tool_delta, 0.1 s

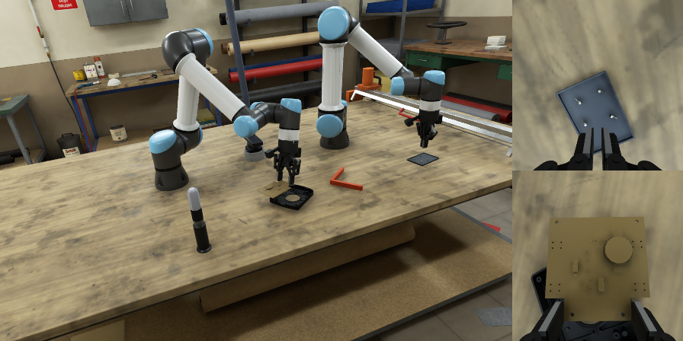R 56 601 1113, -15 96 -25, -54 13 83, 65. L 677 597 1336, 0 100 1, -8 -1 100, 8. Camera 684, -4 45 89, 100 9 0

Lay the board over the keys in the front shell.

R477497494499500481491 L500500500500500500501
